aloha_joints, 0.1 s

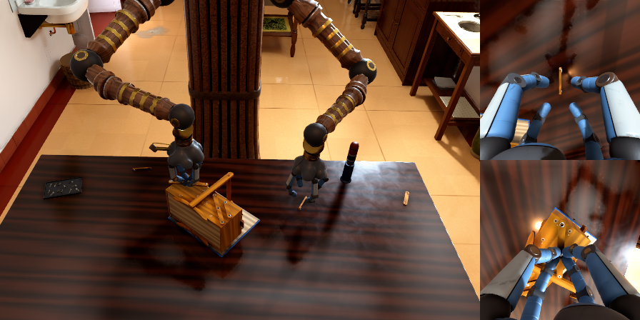R joints 37 73 -98 98 71 -85 -68, 669 -116 956, -1 0 -100, -65 76 0, 8, tips 0 -12 178, 16 4 178, 3 15 178, -13 -2 178. L joints 67 57 -103 101 55 -85 -35, 605 332 838, 0 -1 -100, -27 96 -1, 66, tips 0 43 179, 43 0 179, 0 -43 179, -42 0 179. Torso joints 456. Base. Camera 1720 48 1982, -75 2 -66, 1 100 2
[1.174, 0.992, -1.799, 1.765, 0.957, -1.480, -0.613, 0.34, 0.000, 0.043, 0.179, 0.043, 0.000, 0.179, 0.000, -0.043, 0.179, -0.042, 0.000, 0.179, 0.646, 1.266, -1.714, 1.708, 1.248, -1.478, -1.181, 0.04, 0.000, -0.012, 0.178, 0.016, 0.004, 0.178, 0.003, 0.015, 0.178, -0.013, -0.002, 0.178, 0.456, 0.000, 0.000, 0.000]

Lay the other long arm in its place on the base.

[1.173, 0.993, -1.799, 1.766, 0.957, -1.480, -0.611, 0.34, 0.000, 0.043, 0.179, 0.043, 0.000, 0.179, 0.000, -0.043, 0.179, -0.043, 0.000, 0.179, 0.650, 1.263, -1.716, 1.710, 1.242, -1.473, -1.180, 0.00, 0.000, -0.005, 0.174, 0.004, 0.000, 0.172, 0.000, 0.005, 0.173, -0.003, 0.000, 0.172, 0.456, 0.000, 0.000, 0.000]
